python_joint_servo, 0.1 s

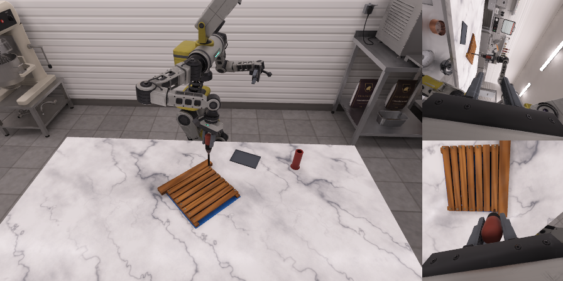R joints 84 113 -92 130 -103 90 128, 217 -479 196, -7 -20 -98, -94 34 0, 32. L joints -10 33 5 115 123 -80 -165, 309 142 238, 0 -100 1, 0 1 100, 40. Torso joints 435. Base. Camera 524 -1324 987, -25 72 -65, 95 32 -1
right.servo_j([1.461, 1.971, -1.603, 2.271, -1.792, 1.570, 2.228])
right.gripper.move(0.032)
left.servo_j([-0.167, 0.582, 0.092, 2.014, 2.144, -1.404, -2.888])
left.gripper.move(0.040)
torso.move(0.435)
base.move(0.000, 0.000, 0.000)

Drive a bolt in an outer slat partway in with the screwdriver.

right.servo_j([1.455, 1.958, -1.613, 2.263, -1.801, 1.557, 2.236])
right.gripper.move(0.000)
